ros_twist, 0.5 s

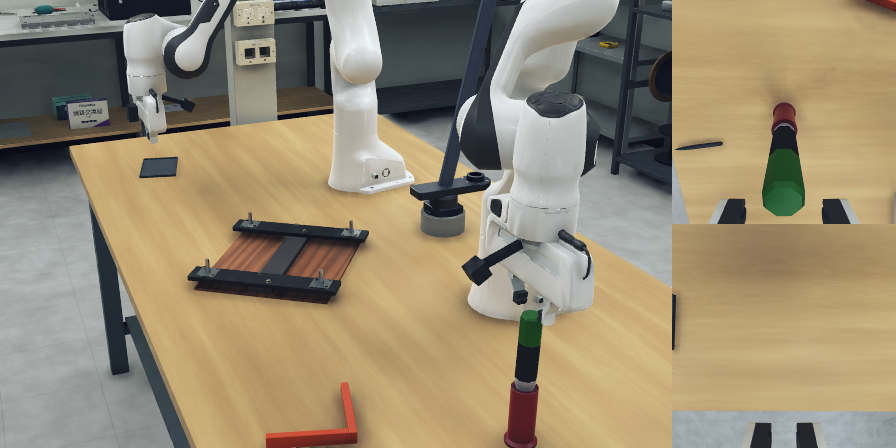R 559 -431 170, 0 0 -100, 0 100 0, 16. L 270 736 223, 3 0 -100, 0 -100 0, 50. Camera 908 1616 789, -34 -86 -39, -93 38 -1

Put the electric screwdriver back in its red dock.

right_twist: {linear: {x: 0.000, y: 0.000, z: 0.000}, angular: {x: 0.00, y: 0.00, z: 0.00}}
right_gripper: {position: 0.016}
left_twist: {linear: {x: -0.001, y: 0.001, z: 0.028}, angular: {x: 0.00, y: 0.00, z: 0.00}}
left_gripper: {position: 0.050}
